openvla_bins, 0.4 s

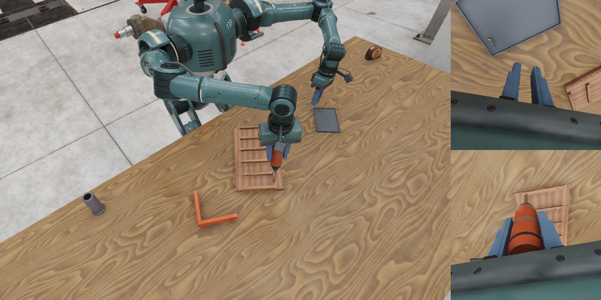R 154 16 816, 7 65 76, -100 10 1, 36. L 376 -204 1138, -12 75 65, -64 44 -63, 17. Base. Camera 851, -7 -64 -76

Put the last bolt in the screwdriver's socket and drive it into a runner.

128 133 132 128 129 129 0 145 121 144 152 87 52 39 128 128 128
